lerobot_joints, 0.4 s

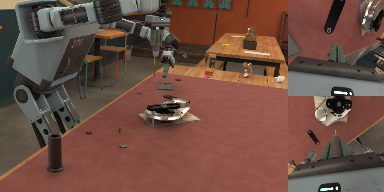R joints 126 15 -82 86 100 -101 103, 500 -32 325, 0 0 -100, -51 -86 0, 31. L joints 83 63 -69 100 107 -67 22, 481 264 113, 0 -59 -81, -8 -81 58, 2. Torso joints 424. Base. Camera 906 -1508 532, -28 92 -29, 95 31 6
{"right_j1.pos": 126.3, "right_j2.pos": 15.0, "right_j3.pos": -82.4, "right_j4.pos": 85.5, "right_j5.pos": 100.3, "right_j6.pos": -101.2, "right_j7.pos": 102.7, "right_grip.pos": 28, "left_j1.pos": 83.3, "left_j2.pos": 63.0, "left_j3.pos": -68.8, "left_j4.pos": 99.8, "left_j5.pos": 107.0, "left_j6.pos": -66.7, "left_j7.pos": 22.2, "left_grip.pos": 2, "t1.pos": 424.4, "forward.pos": 0.0, "left.pos": 0.0, "turn_left.pos": 0.0}

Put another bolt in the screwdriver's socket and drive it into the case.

{"right_j1.pos": 125.4, "right_j2.pos": 15.3, "right_j3.pos": -82.7, "right_j4.pos": 86.0, "right_j5.pos": 99.9, "right_j6.pos": -100.5, "right_j7.pos": 102.8, "right_grip.pos": 0, "left_j1.pos": 81.1, "left_j2.pos": 57.9, "left_j3.pos": -68.2, "left_j4.pos": 99.3, "left_j5.pos": 115.6, "left_j6.pos": -59.2, "left_j7.pos": 47.2, "left_grip.pos": 0, "t1.pos": 426.6, "forward.pos": 0.0, "left.pos": -0.1, "turn_left.pos": 0.0}
